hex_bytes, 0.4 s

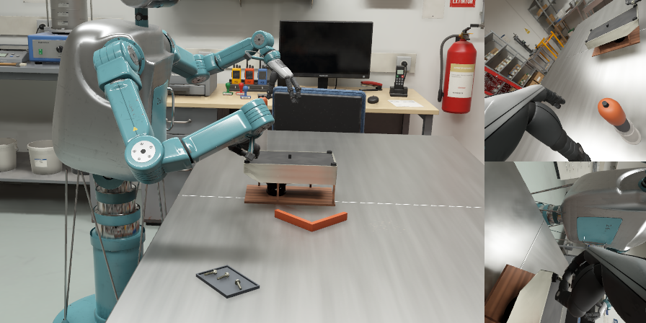R 27 434 1646, 40 69 60, -81 -4 59, 0, tips 19 39 105, 20 53 107, 6 45 63. L 147 371 2224, 0 100 0, -76 0 65, 96, tips 15 12 123, 21 -106 124, 4 -106 125. Base. Camera 1323, 0 26 96, 100 -2 0

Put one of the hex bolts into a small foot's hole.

8047F4825800800800FFF800800800800800800800800800800800800800800800000800800800800800800800800800800800800
